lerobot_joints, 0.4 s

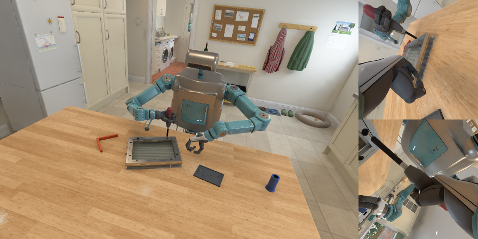R joints 62 42 -45 99 -33 72 19, 471 -54 968, 25 97 -1, -97 25 5, 0, tips 35 63 103, 20 35 70, 5 35 70. L joints 91 42 -85 102 96 -44 -49, 549 72 814, 30 -12 -95, 9 99 -10, 3, tips 18 -33 106, 18 -60 108, 7 -43 74. Torso joints 170. Base. Camera 1406 153 1501, -86 -18 -48, -26 96 10
{"right_j1.pos": 61.8, "right_j2.pos": 41.6, "right_j3.pos": -44.8, "right_j4.pos": 98.9, "right_j5.pos": -33.2, "right_j6.pos": 72.1, "right_j7.pos": 18.5, "right_grip.pos": 0, "right_thumb_x.pos": 35.5, "right_thumb_y.pos": 62.6, "right_thumb_z.pos": 103.2, "right_index_x.pos": 19.5, "right_index_y.pos": 35.3, "right_index_z.pos": 70.4, "right_middle_x.pos": 5.5, "right_middle_y.pos": 34.5, "right_middle_z.pos": 69.6, "left_j1.pos": 91.1, "left_j2.pos": 42.5, "left_j3.pos": -85.2, "left_j4.pos": 101.9, "left_j5.pos": 95.7, "left_j6.pos": -43.9, "left_j7.pos": -48.5, "left_grip.pos": 4, "left_thumb_x.pos": 17.7, "left_thumb_y.pos": -33.4, "left_thumb_z.pos": 106.3, "left_index_x.pos": 18.1, "left_index_y.pos": -60.2, "left_index_z.pos": 107.6, "left_middle_x.pos": 6.5, "left_middle_y.pos": -43.2, "left_middle_z.pos": 73.9, "t1.pos": 170.3, "forward.pos": 0.0, "left.pos": 0.0, "turn_left.pos": 0.0}

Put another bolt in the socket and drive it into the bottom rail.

{"right_j1.pos": 62.1, "right_j2.pos": 41.8, "right_j3.pos": -45.0, "right_j4.pos": 99.1, "right_j5.pos": -33.4, "right_j6.pos": 72.0, "right_j7.pos": 19.0, "right_grip.pos": 0, "right_thumb_x.pos": 34.2, "right_thumb_y.pos": 65.5, "right_thumb_z.pos": 102.3, "right_index_x.pos": 22.0, "right_index_y.pos": 46.3, "right_index_z.pos": 55.8, "right_middle_x.pos": 5.9, "right_middle_y.pos": 44.6, "right_middle_z.pos": 58.6, "left_j1.pos": 94.3, "left_j2.pos": 42.2, "left_j3.pos": -87.8, "left_j4.pos": 102.6, "left_j5.pos": 85.1, "left_j6.pos": -45.5, "left_j7.pos": -23.7, "left_grip.pos": 4, "left_thumb_x.pos": 17.7, "left_thumb_y.pos": -33.9, "left_thumb_z.pos": 106.8, "left_index_x.pos": 18.1, "left_index_y.pos": -60.2, "left_index_z.pos": 107.5, "left_middle_x.pos": 6.5, "left_middle_y.pos": -43.3, "left_middle_z.pos": 73.3, "t1.pos": 170.4, "forward.pos": 0.0, "left.pos": 0.0, "turn_left.pos": 0.0}
